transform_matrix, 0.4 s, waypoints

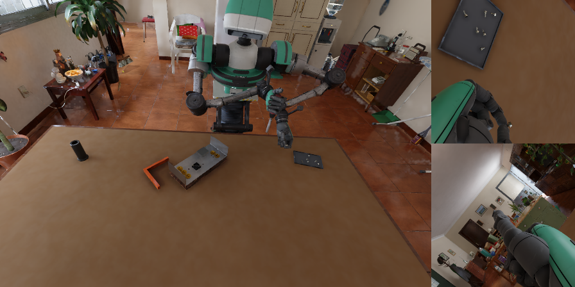R 486 157 1129, 68 73 9, 72 -69 12, 0, tips 66 94 80, 22 36 69, 5 32 58, -11 29 54, -27 36 68. L 452 220 869, 92 -37 -14, -14 -62 77, 0, tips 17 -38 106, 19 -51 108, 7 -43 71, -10 -41 62, -21 -40 56. Base. Camera 1157 -175 1515, -74 5 -68, 1 100 7
right matrix: -0.149 0.718 0.680 0.486 0.022 -0.685 0.728 0.157 0.989 0.123 0.086 1.129; gripper: 0.000; thumb: 0.066 0.094 0.080; index: 0.022 0.036 0.069; middle: 0.005 0.032 0.058; ring: -0.011 0.029 0.054; little: -0.027 0.036 0.068
left matrix: 0.376 -0.136 0.917 0.452 0.688 -0.622 -0.374 0.220 0.621 0.771 -0.140 0.869; gripper: 0.000; thumb: 0.017 -0.038 0.106; index: 0.019 -0.051 0.108; middle: 0.007 -0.043 0.071; ring: -0.010 -0.041 0.062; little: -0.021 -0.040 0.056
base: 0.000 0.000 0.000

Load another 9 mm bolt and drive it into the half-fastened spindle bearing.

right matrix: -0.147 0.701 0.698 0.488 0.036 -0.702 0.712 0.156 0.989 0.129 0.078 1.129; thumb: 0.064 0.095 0.080; index: 0.022 0.038 0.065; middle: 0.005 0.035 0.057; ring: -0.011 0.032 0.052; little: -0.028 0.037 0.065
left matrix: 0.240 -0.395 0.887 0.452 0.580 -0.674 -0.458 0.184 0.778 0.624 0.068 0.879; thumb: 0.017 -0.039 0.106; index: 0.019 -0.051 0.107; middle: 0.007 -0.043 0.070; little: -0.021 -0.039 0.056
